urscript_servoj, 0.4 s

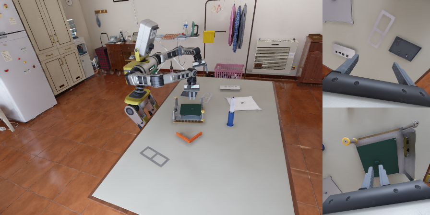R joints 102 27 -102 88 -79 83 -45, 481 -100 169, 0 0 -100, -97 -25 0, 16. L joints 92 64 -81 108 -97 92 -35, 461 307 214, 22 4 -97, -95 -20 -23, 97. Torso joints 361. Base. Camera 818 -1332 873, -38 77 -52, 92 39 -9
servoj([1.7771, 0.4637, -1.7868, 1.5396, -1.3841, 1.4556, -0.7769]) # right
rq_move(219) # right
servoj([1.6128, 1.1132, -1.4133, 1.8795, -1.6866, 1.6137, -0.6128]) # left
rq_move(30) # left
set_torso([0.361])
set_base([0.000, 0.000, 0.0000])

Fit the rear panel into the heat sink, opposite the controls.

servoj([1.4743, 1.1264, -1.4221, 1.7057, -1.8979, 1.3354, -0.2443]) # left
